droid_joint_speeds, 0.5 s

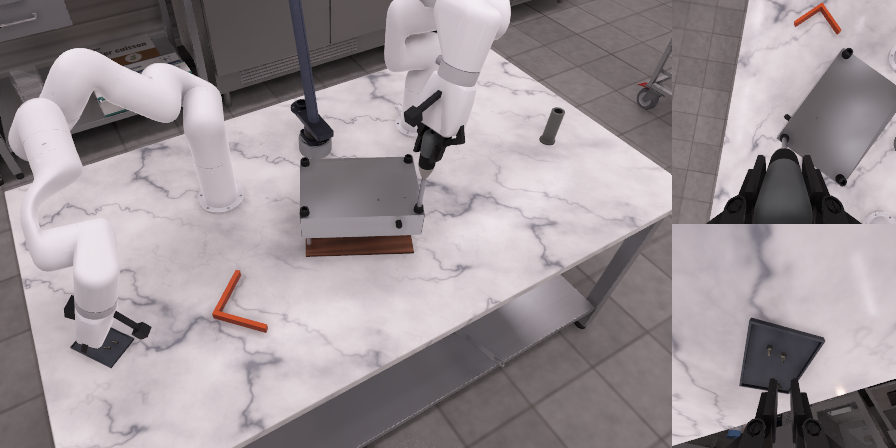R joints 72 -54 -105 118 -78 75 -50, 373 -725 59, -20 -28 -94, 81 -59 0, 13. L joints 14 -2 17 103 14 68 -54, 480 24 351, 5 -29 -96, -99 -16 0, 36. Camera 1110 -552 1049, -58 33 -75, 49 87 0

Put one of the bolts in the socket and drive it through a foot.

[0.00, 0.00, 0.00, 0.00, 0.00, 0.00, 0.00, 0.85, 0.00, -0.01, 0.00, 0.03, 0.00, -0.02, -0.01, 0.71]
